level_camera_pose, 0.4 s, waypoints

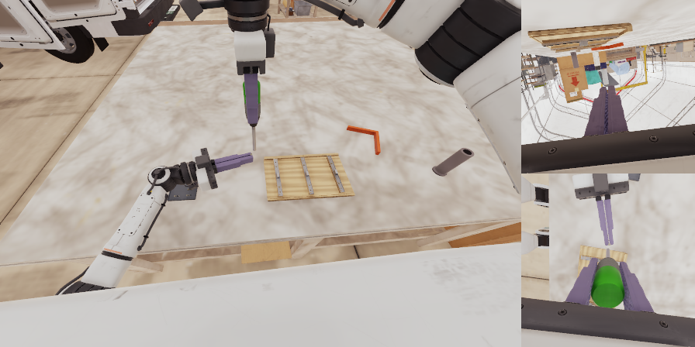R -21 264 364, 0 100 0, -9 0 100, 37. L -39 436 361, 93 7 36, -37 0 93, 2. Base. Camera 556, 0 82 57, 100 0 0
R495566341500600500491500600037 L490609340593507536463500593002 B500500500

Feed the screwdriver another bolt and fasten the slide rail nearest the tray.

R495566341500600500491500600027 L491607340593507536464500593005
